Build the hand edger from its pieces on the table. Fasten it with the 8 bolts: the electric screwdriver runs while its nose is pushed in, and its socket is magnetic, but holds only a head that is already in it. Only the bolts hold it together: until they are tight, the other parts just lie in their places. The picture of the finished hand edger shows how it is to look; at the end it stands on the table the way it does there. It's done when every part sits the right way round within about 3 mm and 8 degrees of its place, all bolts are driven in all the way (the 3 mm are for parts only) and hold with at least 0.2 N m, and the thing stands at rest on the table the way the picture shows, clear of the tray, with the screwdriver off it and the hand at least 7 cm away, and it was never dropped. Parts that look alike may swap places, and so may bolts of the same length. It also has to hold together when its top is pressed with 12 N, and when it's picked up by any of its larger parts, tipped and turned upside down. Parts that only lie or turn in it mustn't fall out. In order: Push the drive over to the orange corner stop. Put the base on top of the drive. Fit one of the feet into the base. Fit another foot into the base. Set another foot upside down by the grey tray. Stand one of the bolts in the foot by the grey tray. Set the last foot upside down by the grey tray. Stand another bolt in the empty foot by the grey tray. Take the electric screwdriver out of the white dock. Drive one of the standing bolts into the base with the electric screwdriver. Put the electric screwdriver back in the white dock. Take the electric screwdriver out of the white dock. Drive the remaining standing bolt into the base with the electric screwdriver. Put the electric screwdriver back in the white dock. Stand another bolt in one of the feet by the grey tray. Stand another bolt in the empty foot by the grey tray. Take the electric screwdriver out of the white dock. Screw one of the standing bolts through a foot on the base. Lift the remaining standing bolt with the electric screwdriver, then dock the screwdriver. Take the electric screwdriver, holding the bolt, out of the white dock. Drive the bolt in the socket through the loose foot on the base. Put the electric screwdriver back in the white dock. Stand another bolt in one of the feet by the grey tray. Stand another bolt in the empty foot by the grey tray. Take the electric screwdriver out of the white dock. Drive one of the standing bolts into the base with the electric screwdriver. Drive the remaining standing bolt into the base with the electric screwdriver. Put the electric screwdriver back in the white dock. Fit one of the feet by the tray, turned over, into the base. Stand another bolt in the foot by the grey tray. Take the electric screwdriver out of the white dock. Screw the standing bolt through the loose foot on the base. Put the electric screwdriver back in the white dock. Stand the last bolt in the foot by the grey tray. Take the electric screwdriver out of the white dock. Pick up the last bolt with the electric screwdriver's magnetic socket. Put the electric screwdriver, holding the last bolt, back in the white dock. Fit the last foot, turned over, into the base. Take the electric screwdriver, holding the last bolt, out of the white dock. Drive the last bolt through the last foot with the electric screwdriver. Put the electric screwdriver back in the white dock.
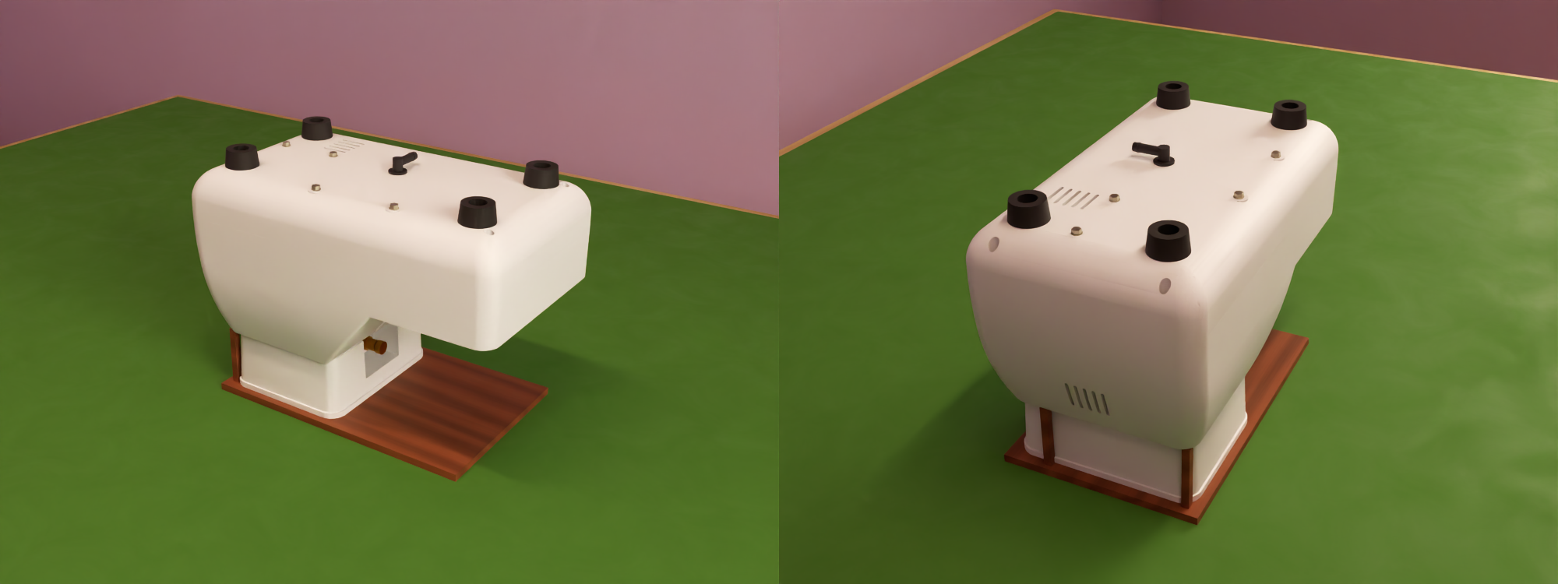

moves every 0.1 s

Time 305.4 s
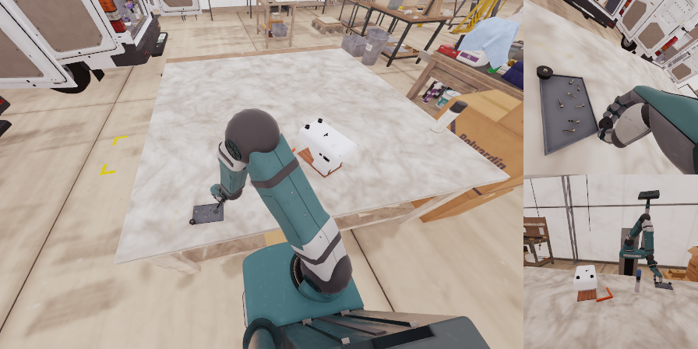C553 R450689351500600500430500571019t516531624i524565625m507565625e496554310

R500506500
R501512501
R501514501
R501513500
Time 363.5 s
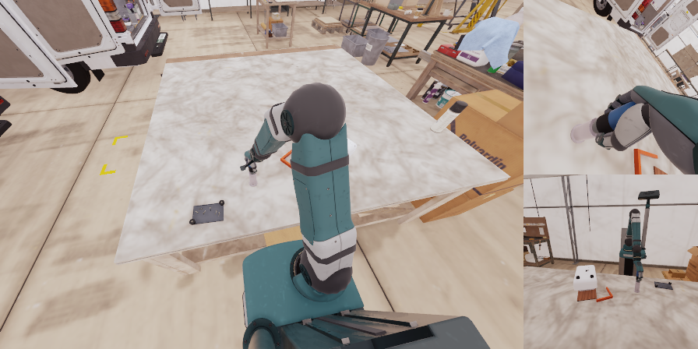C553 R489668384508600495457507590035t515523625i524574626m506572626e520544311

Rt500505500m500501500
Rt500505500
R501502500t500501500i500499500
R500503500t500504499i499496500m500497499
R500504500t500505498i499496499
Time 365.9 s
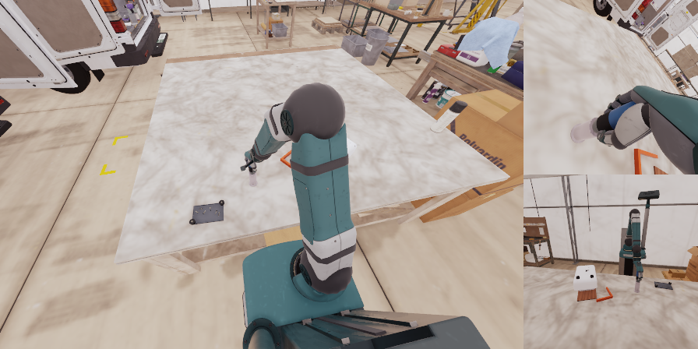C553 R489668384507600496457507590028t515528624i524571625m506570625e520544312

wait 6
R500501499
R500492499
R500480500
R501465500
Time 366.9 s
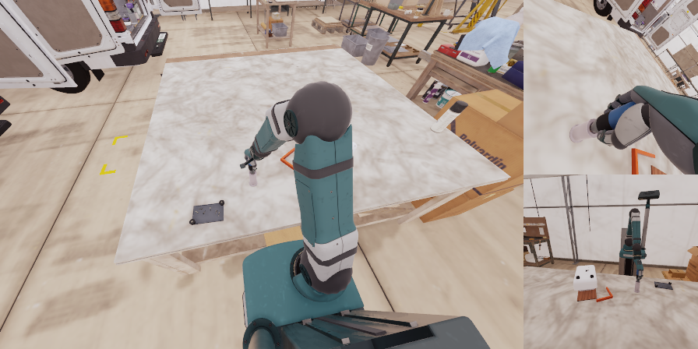C553 R489663383508600495457508590028t515528624i524572625m506571625e521542309

R501457500
R500456499
R497457498
R493459496500499500500t504529489
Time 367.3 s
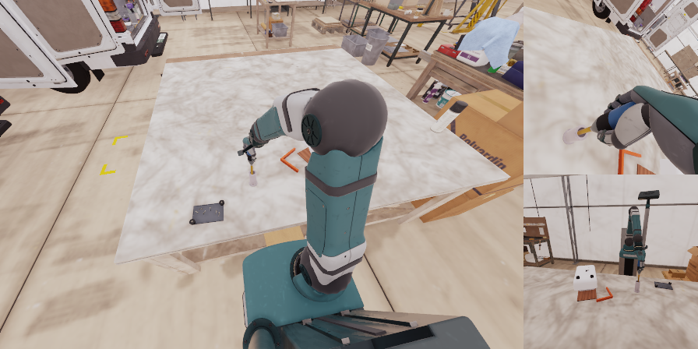C553 R488644383507600495457507590028t515528624i524572625m506571625e526536297

R487462492500497500500
R475468486500494500500
R466477480500492500500
R462492476500491501500
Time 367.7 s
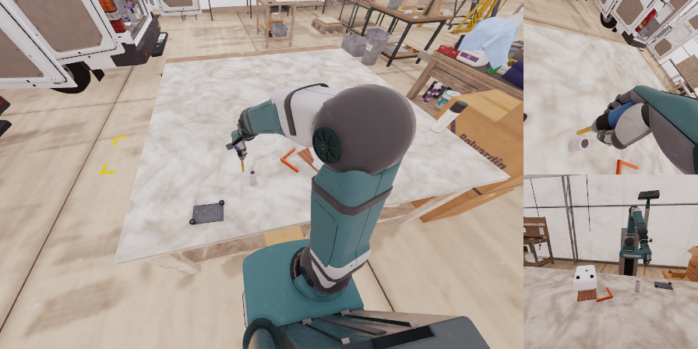C553 R477633376507600496448507585028t515528624i524572625m506570625e527533289

R462508473500490501500
R464520473500491501500
R467527473500491501500
R469531472500491501500m499488496
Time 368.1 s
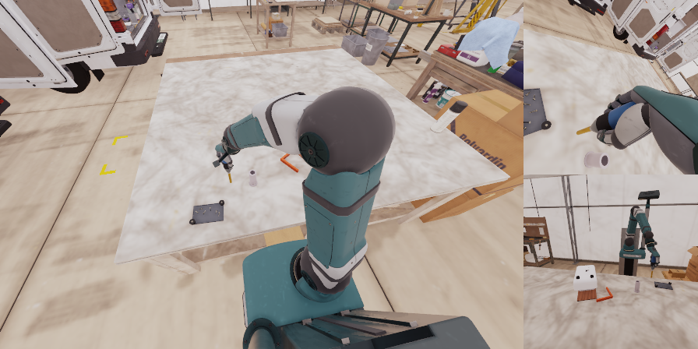C553 R463642365507600498437506577028t516528624i524572625m506570625e523534289

R472531471500492501500
R474530472500492501500
R477527475500493500500
R481520481500495500500t503529489
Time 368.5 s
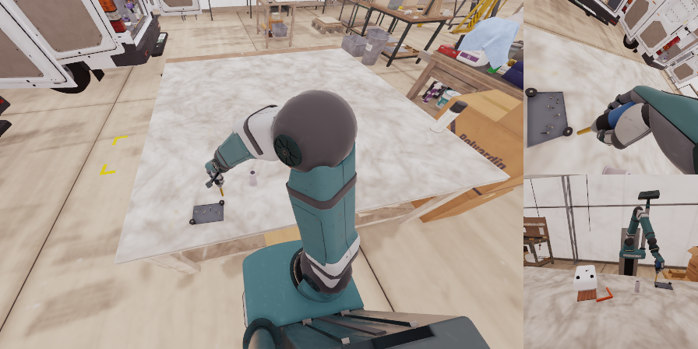C553 R454653356507600498429506570028t516528624i524572625m505570625e516537292

R486513486500497501500
R493505492
R497500497500499500500
R499499499t502529489
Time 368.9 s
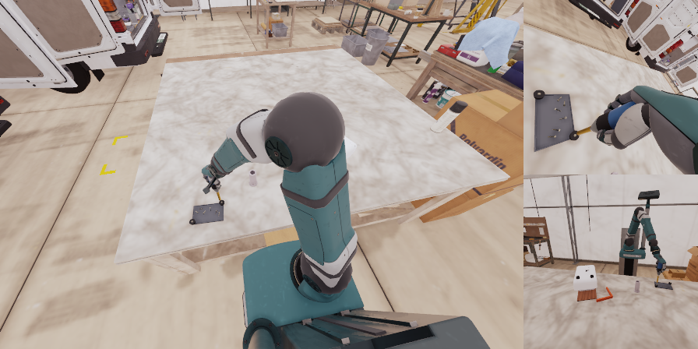C553 R451657353507600499427506568028t516528624i524572625m505570625e513538293

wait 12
Ri498485496
hold
hold
hold
R500500500
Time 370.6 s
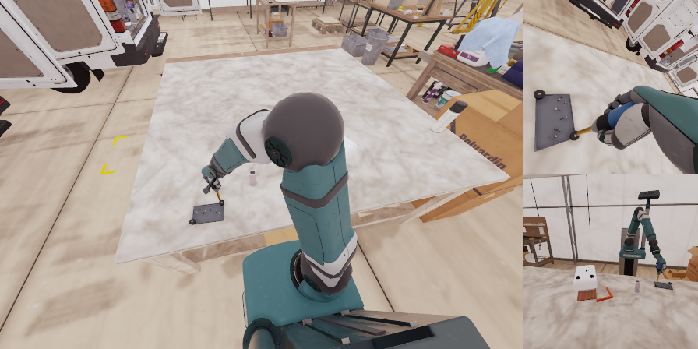C553 R451657352507600498427506568028t515528624i524571625m505570625e513538293

R500505499501498500500m501489496
R500509499503496499500
R500510499503496499500
R500510498502497500500
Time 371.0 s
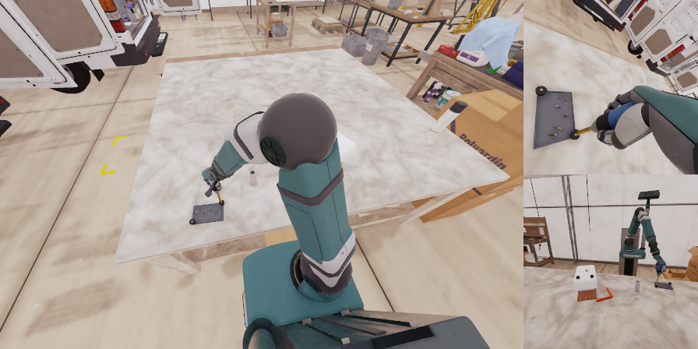C553 R451660352508600502424505565028t515528624i525571625m506570625e511539295

R500508498501498500500
R500506499
hold
hold
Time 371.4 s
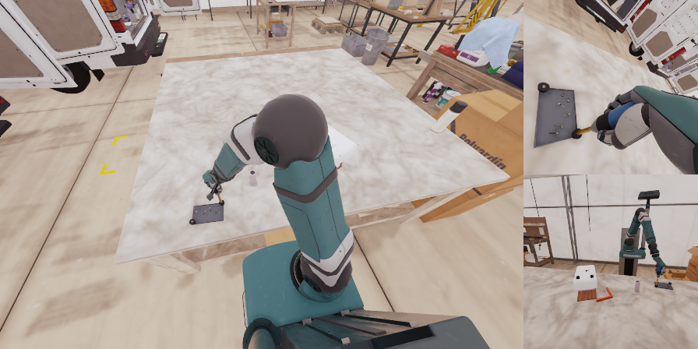C553 R451663352508600503423505563028t515528624i525571625m506570625e509540296

hold
hold
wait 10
R501500500
R501502501
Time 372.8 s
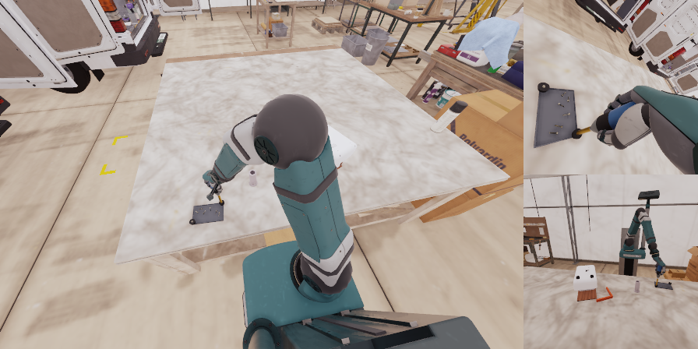C553 R451663352508600503423505563028t515528624i525571625m506570625e509540296

R501503501
R501504501500500500500
hold
R501503500t504529489
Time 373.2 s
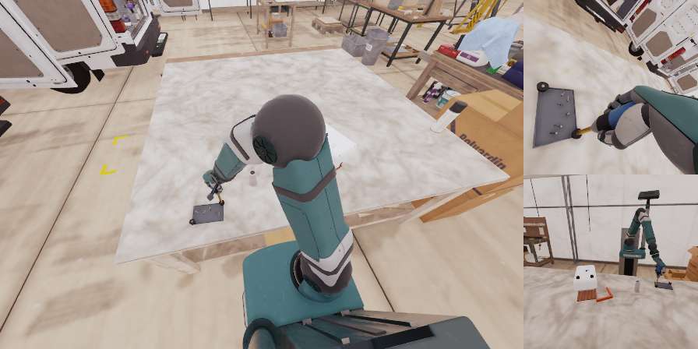C553 R450664353508600503423504564028t514528624i525571625m507570625e509541297

R501504500
hold
hold
R500504499
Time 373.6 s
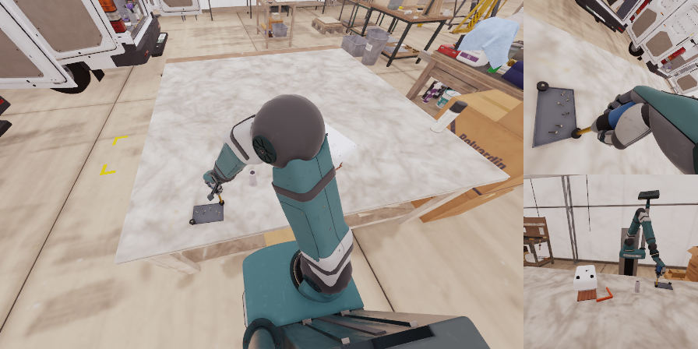C553 R451664353508600503423504563028t515528624i525571625m507570625e508541297

R500505500
hold
hold
R501504499
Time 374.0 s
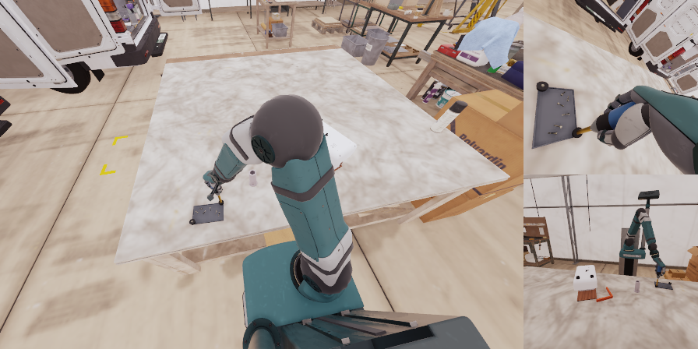C553 R450665353508600503423504564028t515528624i525571625m507570625e508541298

Ri497485496
R501504499
R502504499
hold
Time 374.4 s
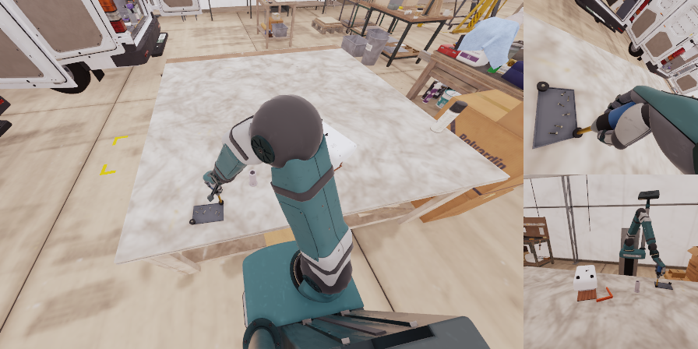C553 R450665353508600503423504563028t515528624i524571625m507570625e508541298

hold
R502505500
hold
hold
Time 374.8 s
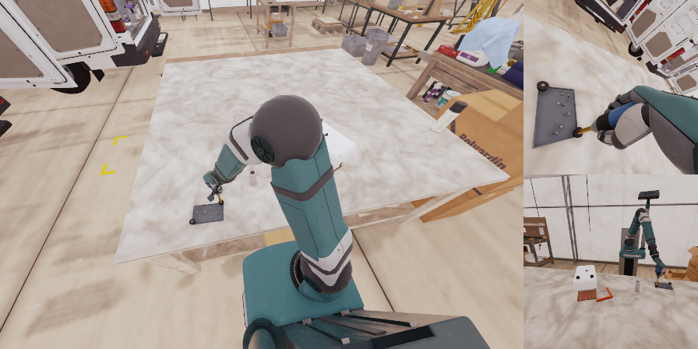C553 R450665353508600503423504564028t515528624i524571625m507570625e508541298

hold
Rt505529488
R501505500
hold
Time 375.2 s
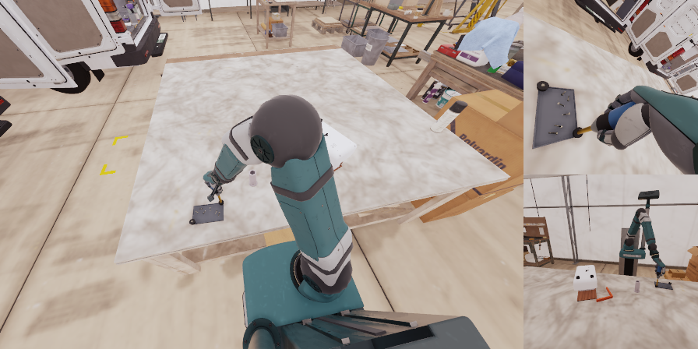C553 R450665353508600503423504564028t515528624i524572625m507570625e508541298

Rt504529489
hold
hold
hold
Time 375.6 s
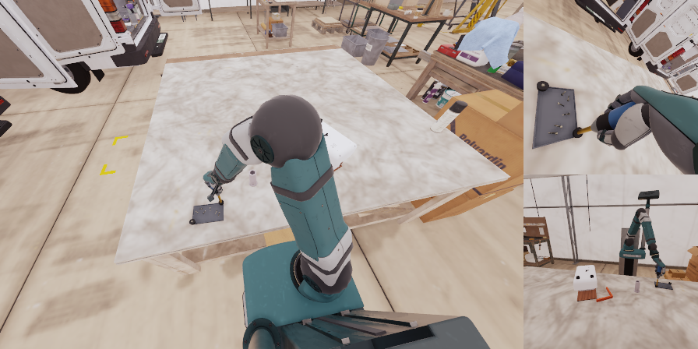C553 R450665353508600503423504563028t515528624i524572625m506570625e508541298

hold
hold
hold
hold
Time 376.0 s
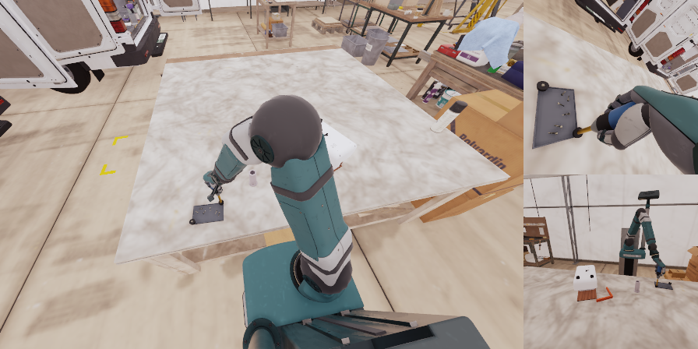C553 R450665353508600503423504563028t515528624i524572625m506570625e508541298

hold
hold
hold
R501504500
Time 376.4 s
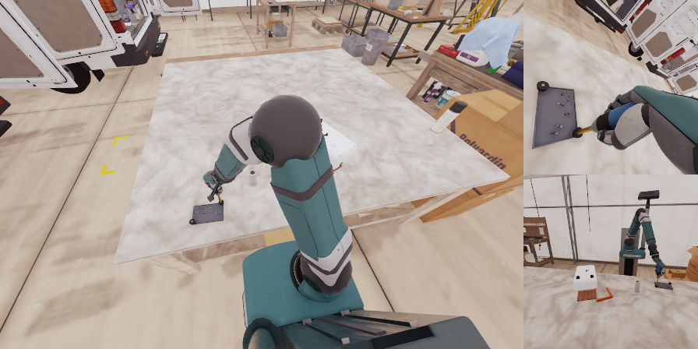C553 R450665353508600503423504563028t515528624i524572625m506570625e508541298

R501501500
R501497499
R502496499
R502496499
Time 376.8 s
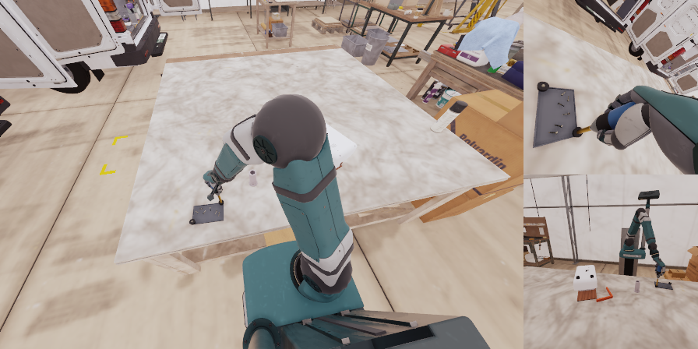C553 R451664352508600503423504563028t516528624i524572625m506570625e509540297

R502493498
R502490498
R501488499
R500487500
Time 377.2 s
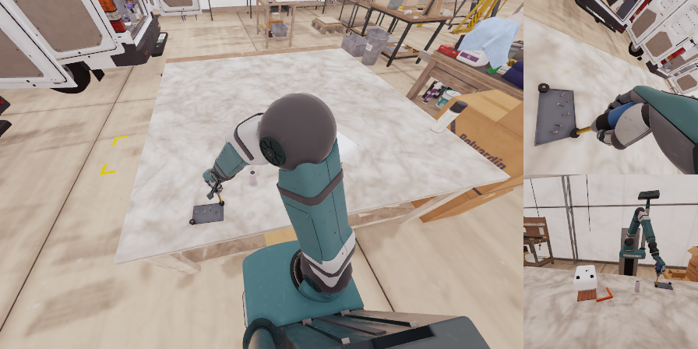C553 R451661352508600503423505563028t516528624i524572625m506570625e511539295

R499485500
R500484500
R500489500
R500495500
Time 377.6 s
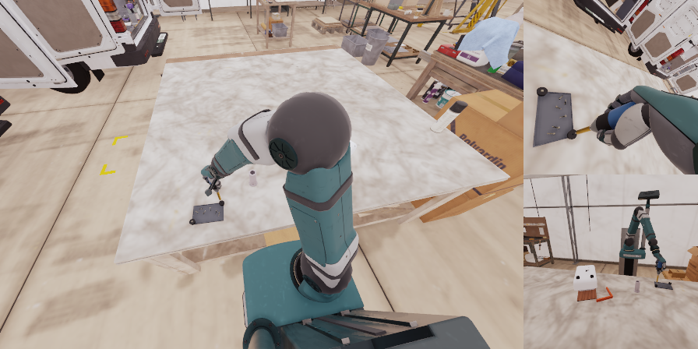C553 R451655352508600503423505563028t516528624i524572625m506570625e514537292

hold
R500499500
Rt503529489
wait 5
Rt502529489
hold
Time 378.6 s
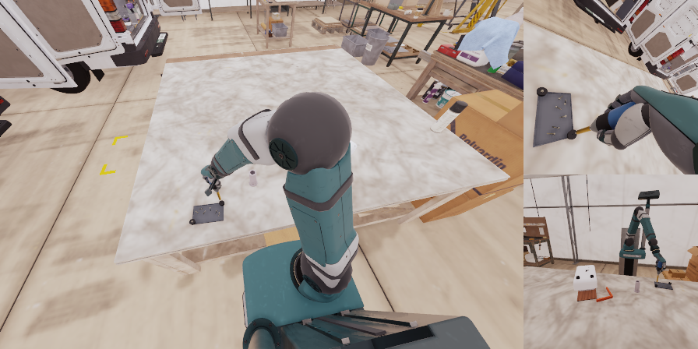C553 R451655352508600503423505563028t516528624i524572625m506570625e514537292

hold
hold
Rm499489497
hold
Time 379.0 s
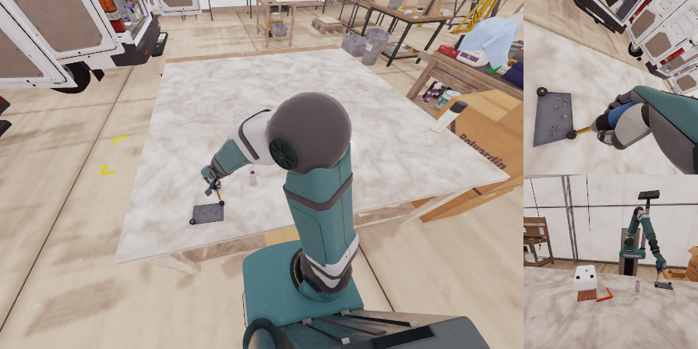C553 R451655352508600503423505563028t515528624i524572625m506570625e514537292

hold
hold
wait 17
Rt502529489
hold
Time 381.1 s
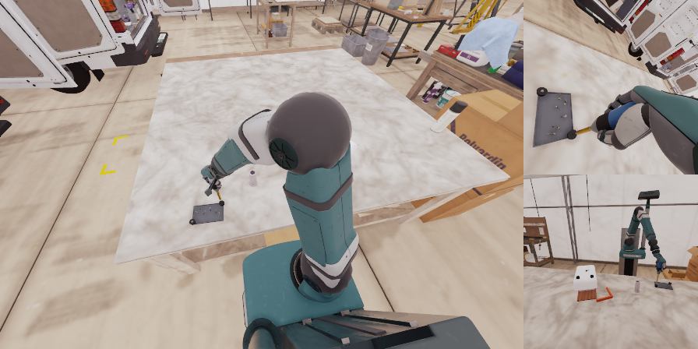C553 R451655352508600503423505563028t515528624i523572625m505570625e514537292

hold
R501498501i499485496
R508494506500502500500
R515488513500505500500
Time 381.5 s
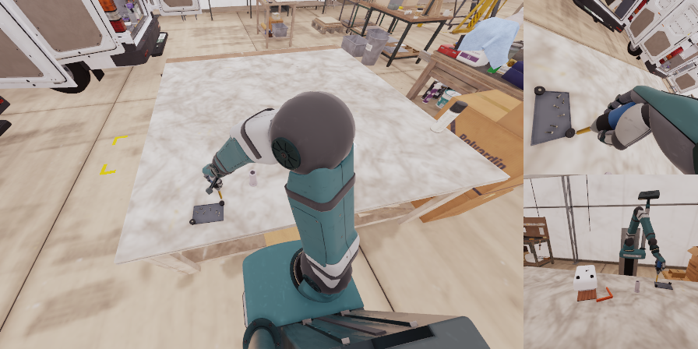C553 R453654353508600503424505564028t514528624i524572625m505570625e515537292

R523481520500507500500
R528477525500509500500
R531475529500510500500t504529489
R533474530500510500500
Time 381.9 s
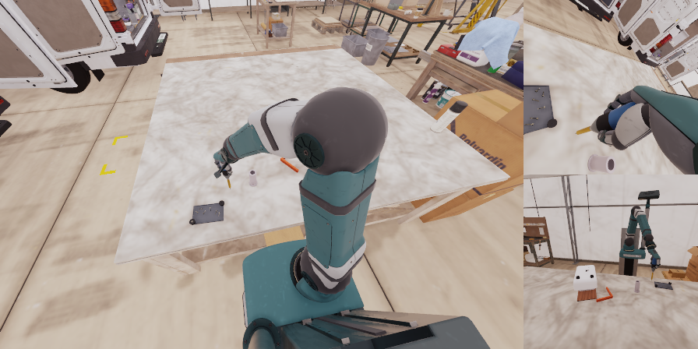C553 R465644364508600501434504575028t514528624i525572625m505570625e521535289

R534473532501510500500
R535474533501510499500
R535475532500510499500
R534476531500510500500
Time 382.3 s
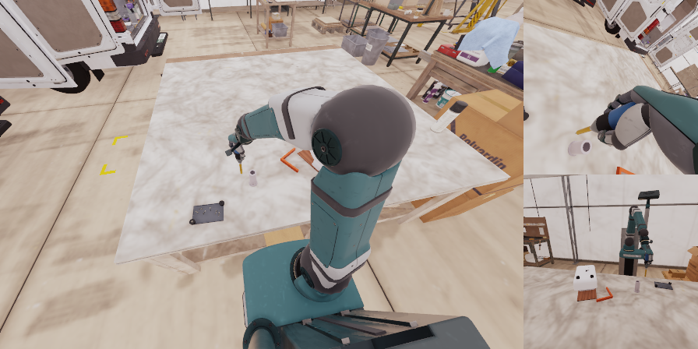C553 R477635376509600500444505583028t514528624i525572625m505570625e527533288

R536475530501509500500
R538474529501509499500
R538474529500509499500
R537474530500509500500
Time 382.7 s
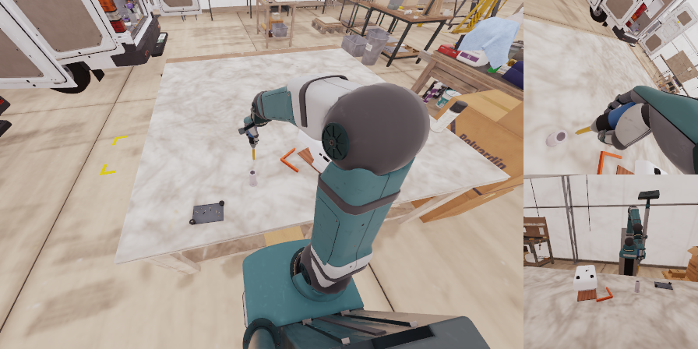C553 R492625388509600499456504590028t514528624i525572625m505570625e530533288

R538476530500509500500i497484496
R539477529500509500500
R539476528501509500500t505529489
R539476528501508500500
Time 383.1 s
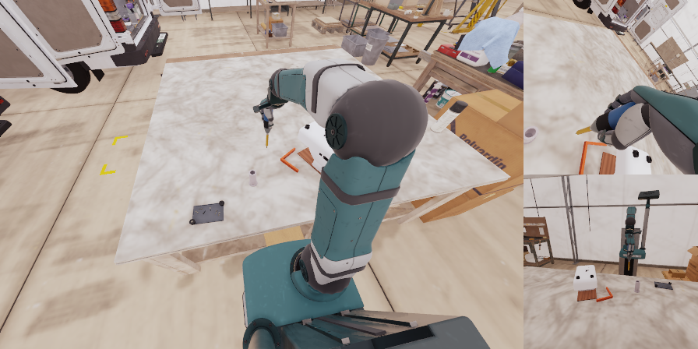C553 R509613401509600498471504596028t515528624i524572625m505570625e532534292

R539476528500508499500
R540476529500508500500
R541479529501508500500t503529489
R543482528501508500500
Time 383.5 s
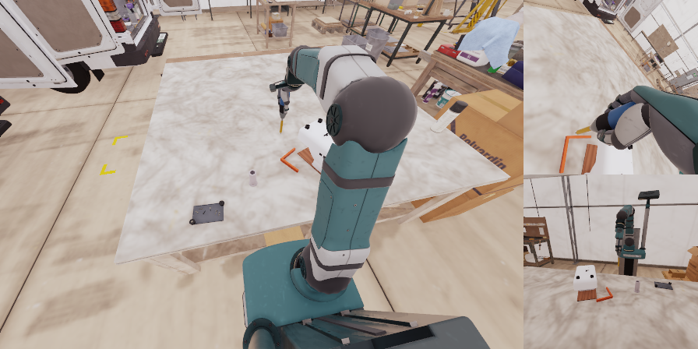C553 R524605412509600497481505598028t516528624i524572625m505569625e535536299

R545487526500508499500
R546492524500508499500
R547497522501508500500
R547501521501508500500
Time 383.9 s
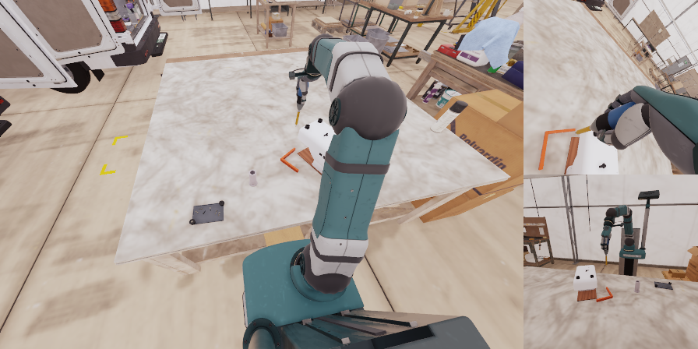C553 R545602424508600496495505600028t516528624i524572625m505569625e539540308

R548504520501508499500m501490496
R549507519500507499500
R549508519500507499500t502529489
R548508519501507500500
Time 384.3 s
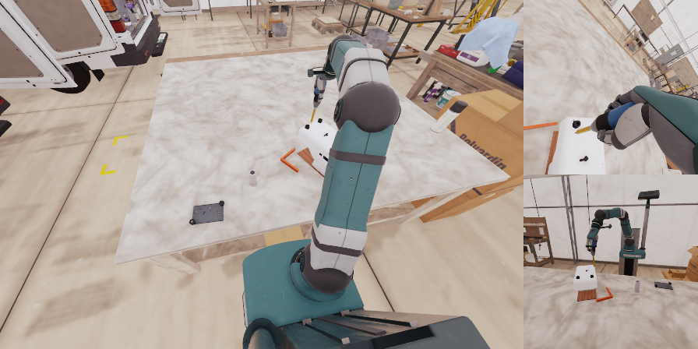C553 R566605433508599494506505600028t515528624i524572625m506570625e546547318

R548508519501507500500
R549508519501506499500
R548507519501506499500
R544505517501506500500
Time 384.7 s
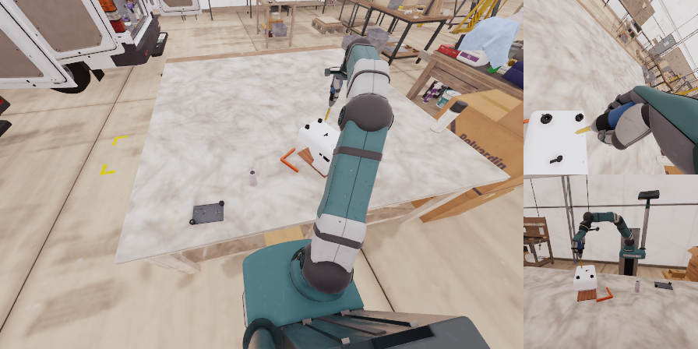C553 R586609441508599494516505599028t514528624i524572625m506570625e554558328

R534504512500504500500
R523503507500502499500t504528489
R511501502501501499500
hold
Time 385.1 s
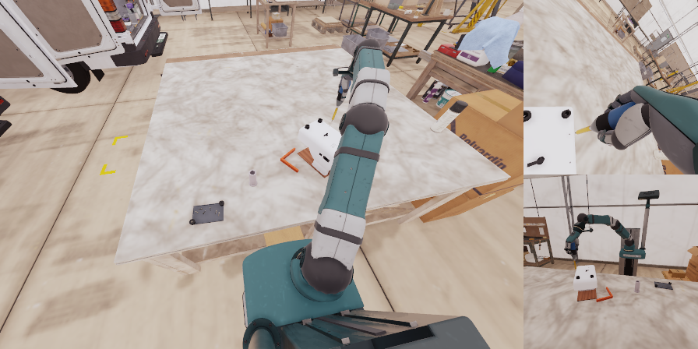C553 R594610443508599494519505598028t515528624i524572625m506570625e559567334

hold
R500498500
hold
hold
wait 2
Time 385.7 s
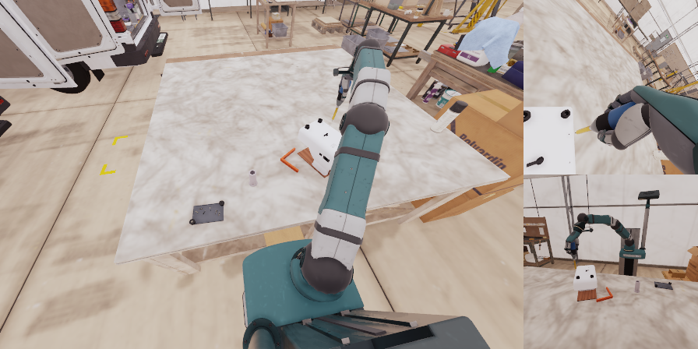C553 R594610443508599494519504598028t515528624i524572625m506570625e559566334

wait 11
R500500499
R498506499
R497511498
R496511498
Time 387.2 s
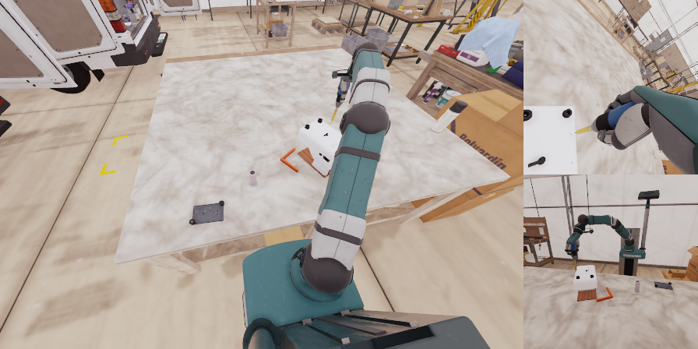C553 R594612443508599494519504598028t515528624i524572625m506570625e559565333

R497509499500499500500
R498507500
R499505500t504528489i498484496
R500502500
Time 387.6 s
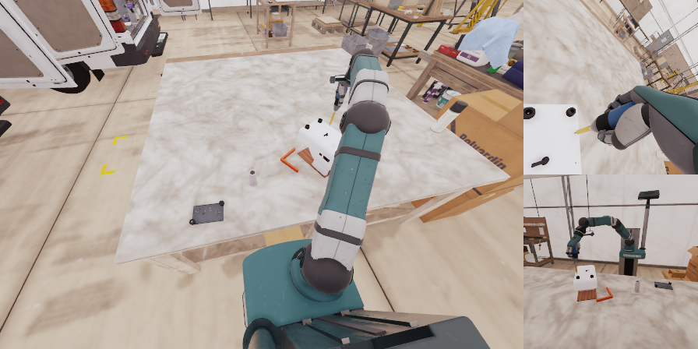C553 R593617443509599494519504598028t515528624i524572625m506570625e559565333

hold
hold
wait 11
R499500499
R499503498
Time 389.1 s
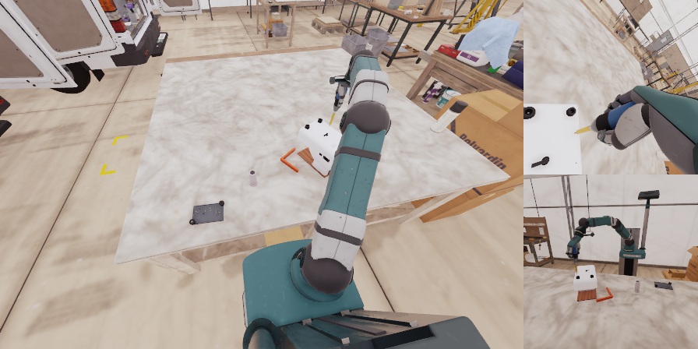C553 R593617443509599494519504598028t515528624i524572625m506570625e559564333

R499505499
R500507500
R500507500
hold
